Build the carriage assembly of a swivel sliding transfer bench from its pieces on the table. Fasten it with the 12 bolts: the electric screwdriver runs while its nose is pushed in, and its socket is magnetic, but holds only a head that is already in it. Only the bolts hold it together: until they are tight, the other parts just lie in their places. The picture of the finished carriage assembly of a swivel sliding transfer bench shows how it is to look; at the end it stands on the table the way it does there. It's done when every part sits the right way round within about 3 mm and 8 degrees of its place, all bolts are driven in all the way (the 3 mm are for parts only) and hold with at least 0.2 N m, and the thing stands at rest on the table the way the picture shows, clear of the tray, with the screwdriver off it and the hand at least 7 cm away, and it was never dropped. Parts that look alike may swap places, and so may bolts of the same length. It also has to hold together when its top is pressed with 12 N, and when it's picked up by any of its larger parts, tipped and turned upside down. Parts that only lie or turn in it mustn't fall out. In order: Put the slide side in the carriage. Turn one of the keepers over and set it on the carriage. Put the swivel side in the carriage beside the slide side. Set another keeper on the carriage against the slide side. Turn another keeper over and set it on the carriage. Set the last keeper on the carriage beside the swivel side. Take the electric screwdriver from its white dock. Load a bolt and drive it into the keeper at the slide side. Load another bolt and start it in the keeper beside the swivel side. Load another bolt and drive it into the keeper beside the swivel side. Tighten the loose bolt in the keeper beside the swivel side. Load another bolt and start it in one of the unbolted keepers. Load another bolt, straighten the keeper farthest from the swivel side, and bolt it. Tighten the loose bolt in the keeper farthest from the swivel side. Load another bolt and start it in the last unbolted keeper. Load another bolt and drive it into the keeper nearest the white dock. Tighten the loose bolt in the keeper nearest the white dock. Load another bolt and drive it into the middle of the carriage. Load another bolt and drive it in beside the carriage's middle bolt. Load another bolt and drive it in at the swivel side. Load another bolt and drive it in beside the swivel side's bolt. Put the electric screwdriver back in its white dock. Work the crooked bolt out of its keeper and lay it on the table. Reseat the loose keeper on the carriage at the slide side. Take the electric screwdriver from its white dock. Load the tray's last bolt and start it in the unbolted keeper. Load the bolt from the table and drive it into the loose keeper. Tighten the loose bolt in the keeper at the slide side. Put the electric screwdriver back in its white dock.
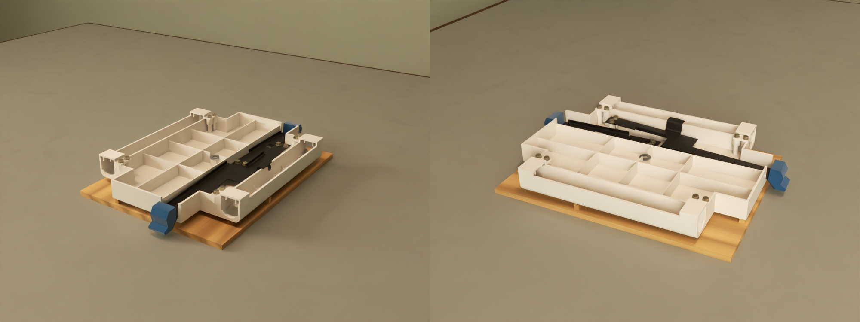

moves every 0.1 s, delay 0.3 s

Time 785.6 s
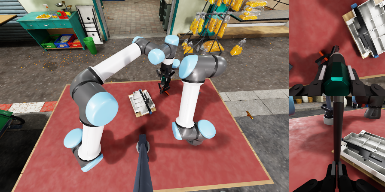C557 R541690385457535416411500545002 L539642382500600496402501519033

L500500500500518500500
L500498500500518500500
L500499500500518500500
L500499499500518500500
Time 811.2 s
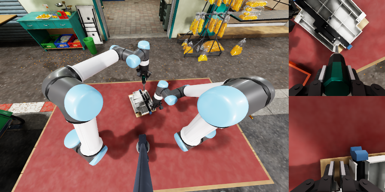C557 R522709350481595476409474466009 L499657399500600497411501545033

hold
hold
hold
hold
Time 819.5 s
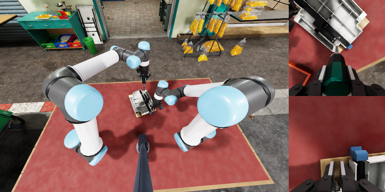C557 R522709350481595476409474467009 L500658399500600498411501545033

L499501500
hold
hold
L499501500
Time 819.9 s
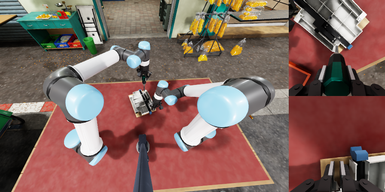C557 R522709350481595476409474467009 L500658400499600497411501545033

hold
hold
hold
hold
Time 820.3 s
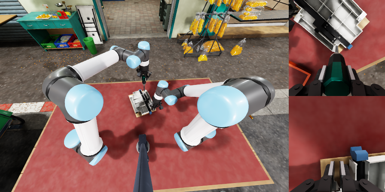C557 R522709350481595476409474467009 L499658400500600498411501545033

hold
hold
hold
hold
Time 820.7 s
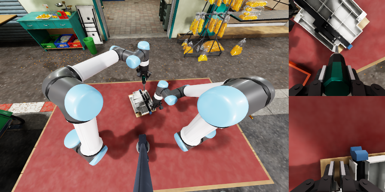C557 R522709350481595476409474467009 L499658400500600498411501545033

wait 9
L500499500
L500497500
L500496500
hold
hold
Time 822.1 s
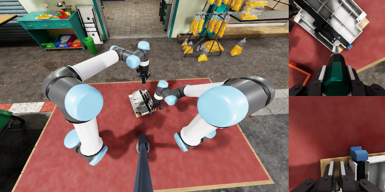C557 R522709350481595476409474467009 L499658399500600497411501545033

hold
hold
hold
hold
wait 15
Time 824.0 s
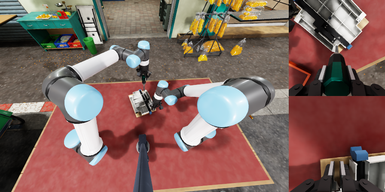C557 R522709350481595476409474467009 L499657399500600497411501545033

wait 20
L501498500
L501497500
L501498499
hold
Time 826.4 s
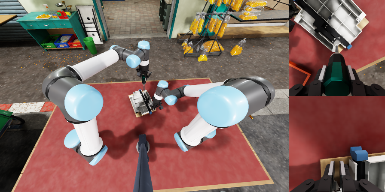C557 R522709350481595476409474467009 L499657399500600497411501545033

L500499500
hold
hold
hold
hold
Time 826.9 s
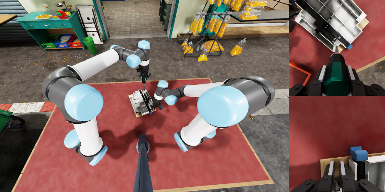C557 R522709350481595476409474467009 L500657399500600497411501545033

hold
hold
hold
hold
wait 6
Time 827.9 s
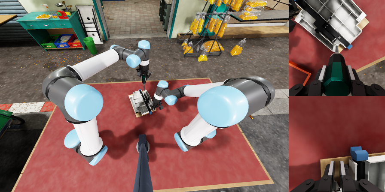C557 R522709350481595476409474467009 L500657399500600497411501545033

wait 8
L500500500
hold
L500501500
hold
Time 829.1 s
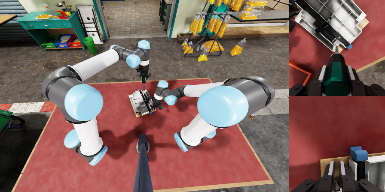C557 R522709350481595476409474467009 L500657399500600497411501545033

L500500500
L500500500
L500501500
hold
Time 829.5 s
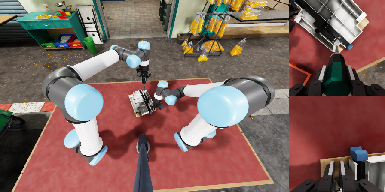C557 R522709350481595476409474467009 L500657399500600497411501545033

hold
L501500500
L501501501
hold
hold
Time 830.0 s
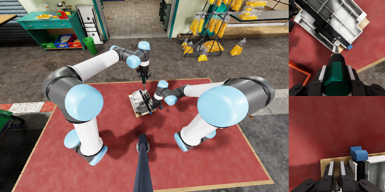C557 R522709350481595476409474467009 L500658399500600497411501545033

hold
hold
hold
hold
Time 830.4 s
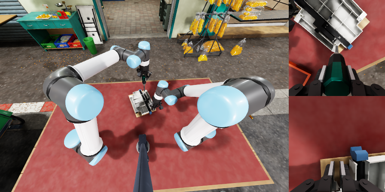C557 R522709350481595476409474467009 L500658400500600497411501545033

hold
L499501500
hold
hold
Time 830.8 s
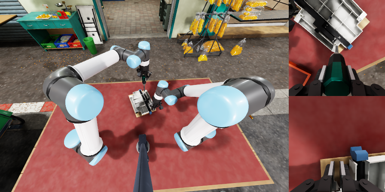C557 R522709350481595476409474467009 L500658400500600497411501545033

L500500499
hold
L501501499
L501501500
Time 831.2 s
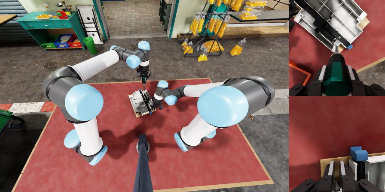C557 R522709350481595476409474467009 L500658399500600497411501545033

L501501501
hold
L500500502
L499500501
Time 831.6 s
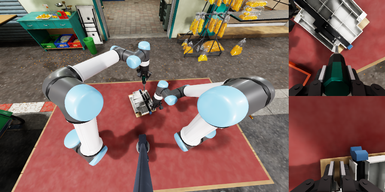C557 R522709350481595476409474467009 L500658399499600497411501545033

L498501500
L499501499
hold
hold
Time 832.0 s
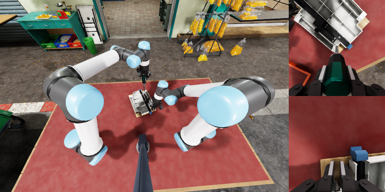C557 R522709350481595476409474467009 L500658400500600497411501545033

hold
hold
hold
hold
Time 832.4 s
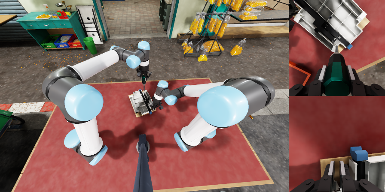C557 R522709350481595476409474467009 L500658400500600498411501545033

hold
hold
hold
hold
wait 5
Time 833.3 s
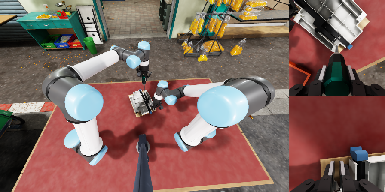C557 R522709350481595476409474467009 L500658400500600497411501545033

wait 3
L500500500
L499497500
L499496500
hold
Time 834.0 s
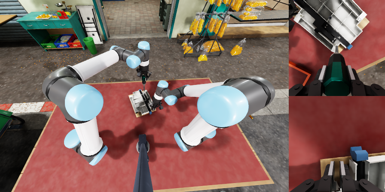C557 R522709350481595476409474467009 L500658400500600497411501545033

hold
hold
hold
hold
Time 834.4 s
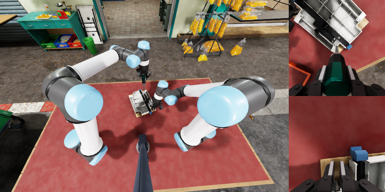C557 R522709350481595476409474467009 L499657399500600497411501545033

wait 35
L500498499
L500497499
hold
hold
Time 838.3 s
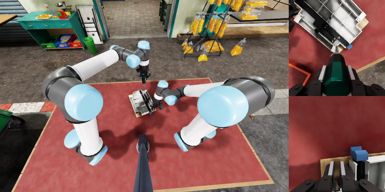C557 R522709350481595476409474467009 L499657399500600497411501545033

hold
hold
hold
hold
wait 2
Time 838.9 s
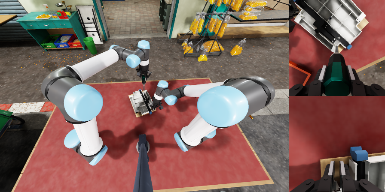C557 R522709350481595476409474467009 L499657399500600497411501545033

hold
hold
hold
hold
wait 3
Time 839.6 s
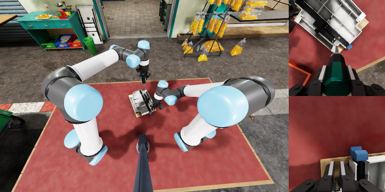C557 R522709350481595476409474467009 L499657399500600497411501545033

hold
hold
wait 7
L499500500
hold
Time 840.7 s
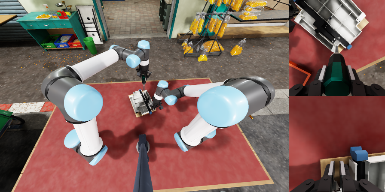C557 R522709350481595476409474467009 L499657399500600497411501545033

L499500500
L500500500
hold
L500501500
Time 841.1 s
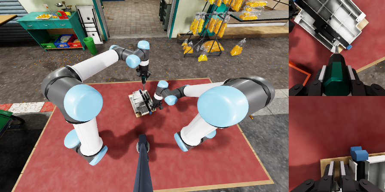C557 R522709350481595476409474467009 L499657399500600497411501545033

hold
hold
hold
L500500500
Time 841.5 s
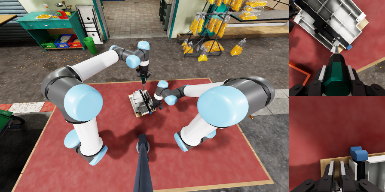C557 R522709350481595476409474467009 L499658399500600497411501545033

L500501500
hold
hold
L500500500
hold
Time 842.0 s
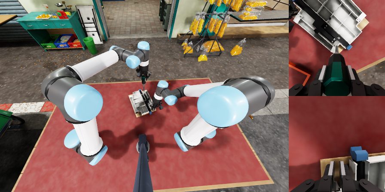C557 R522709350481595476409474467009 L499658399500600497411501545033

L500501500
hold
hold
hold
hold
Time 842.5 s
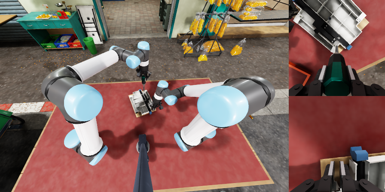C557 R522709350481595476409474467009 L499658399500600497411501545033

hold
L500500500
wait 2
L501499501
L502499501
hold
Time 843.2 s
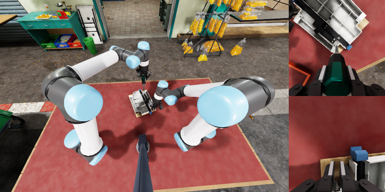C557 R522709350481595476409474467009 L499658399500600497411501545033

L501499500
L501499501
L502498501
hold
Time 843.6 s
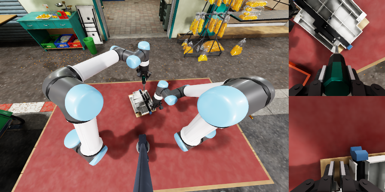C557 R522709350481595476409474467009 L499658399500600497411501545033

L500499500
hold
L500499500
hold
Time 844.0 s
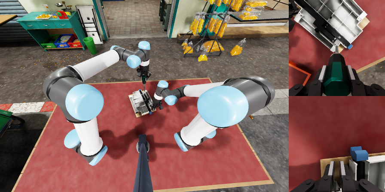C557 R522709350481595476409474467009 L500658400500600497411501545033

hold
hold
hold
hold
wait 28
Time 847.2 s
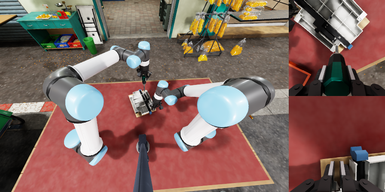C557 R522709350481595476409474467009 L500658400500600497411501545033

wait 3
L500500500
hold
L500500500
L500501500
hold
hold
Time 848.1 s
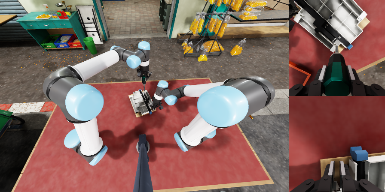C557 R522709350481595476409474467009 L500658400500600497411501545033

L499500500
hold
L500500499
L500500499
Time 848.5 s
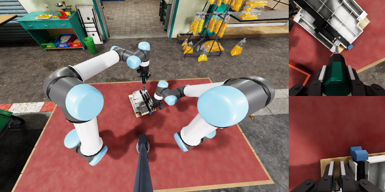C557 R522709350481595476409474467009 L500659400500600497411501545033

L501501500
hold
L501501500
L500501501
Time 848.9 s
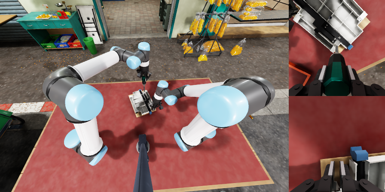C557 R522709350481595476409474467009 L500659399500600498411501545033

hold
L499501501
L499501500
L499501499
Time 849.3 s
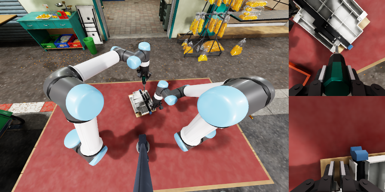C557 R522709350481595476409474467009 L500659400499600497411501545033

hold
L500501499
L501501499
L501501500
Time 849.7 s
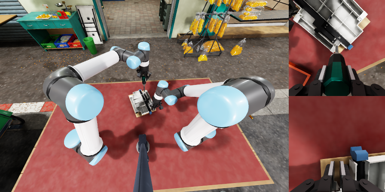C557 R522709350481595476409474467009 L500659399500600497411501545033

hold
L501501500
hold
hold
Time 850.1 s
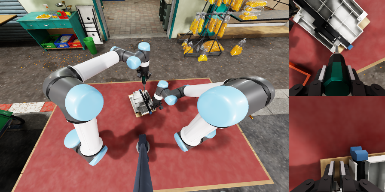C557 R522709350481595476409474467009 L500659399499600497411501545033

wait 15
L500500500
hold
hold
L500501501
hold
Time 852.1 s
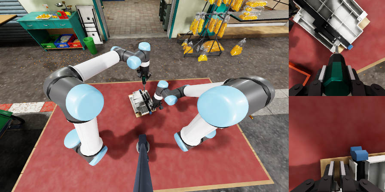C557 R522709350481595476409474467009 L500659399499600498411500545033

hold
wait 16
L500501500
L500502500
L500504500
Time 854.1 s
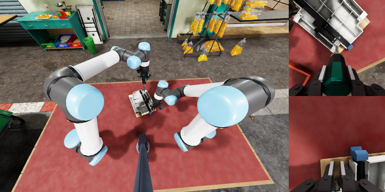C557 R522709350481595476409474467009 L500659400499600497411501545033

L500504500
L500503500
L500504500
hold
L500504500
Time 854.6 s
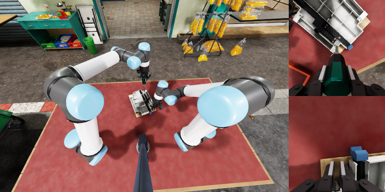C557 R522709350481595476409474467009 L500660400499600497411501545033

L500505500
hold
hold
hold
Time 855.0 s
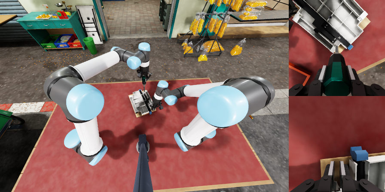C557 R522709350481595476409474467009 L500660400499600497411501545033

L500505500
hold
hold
L500505500
